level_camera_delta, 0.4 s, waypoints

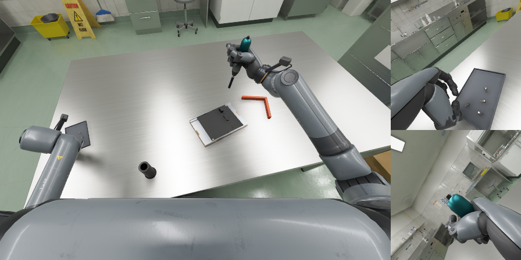R 98 306 482, -100 -8 5, 6 -9 99, 0, tips 38 59 105, 24 38 69, 6 36 69, -13 33 63. L -547 572 258, 3 98 20, 99 -1 -13, 1, tips 18 -34 107, 25 -59 109, 6 -44 75, -13 -40 66. Base. Head 0 60. Camera 612, 0 87 50, 100 0 0

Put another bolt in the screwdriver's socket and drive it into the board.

R498492503496500496500t499503499i501508486m501508490r500509491 L500500500500500500499t500500500i500500500m500500499r500500499 B500500500 E499500
